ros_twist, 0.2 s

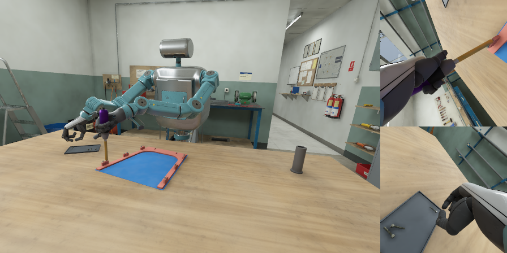R 656 -298 33, 7 6 -100, 76 -65 2, 0, tips 18 37 106, 19 58 108, 6 44 74. L 766 30 159, 88 32 -36, -32 95 4, 0, tips 66 -96 79, 21 -30 75, 5 -27 62. Base. Camera 1187 598 353, -89 -40 -24, -42 91 4

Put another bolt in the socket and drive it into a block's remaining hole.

right_twist: {linear: {x: 0.000, y: 0.000, z: 0.000}, angular: {x: 0.00, y: 0.00, z: 0.00}}
right_gripper: {position: 0.000}
right_thumb: {thumb_x: 0.000, thumb_y: 0.000, thumb_z: 0.000}
right_index: {index_x: 0.000, index_y: 0.000, index_z: 0.000}
right_middle: {middle_x: 0.000, middle_y: 0.000, middle_z: 0.000}
left_twist: {linear: {x: -0.007, y: 0.000, z: -0.006}, angular: {x: 0.00, y: 0.00, z: 0.00}}
left_gripper: {position: 0.000}
left_thumb: {thumb_x: 0.000, thumb_y: 0.000, thumb_z: 0.000}
left_index: {index_x: 0.000, index_y: 0.000, index_z: 0.000}
left_middle: {middle_x: 0.000, middle_y: 0.000, middle_z: 0.000}
cmd_vel: {linear: {x: 0.000, y: 0.000}, angular: {z: 0.00}}
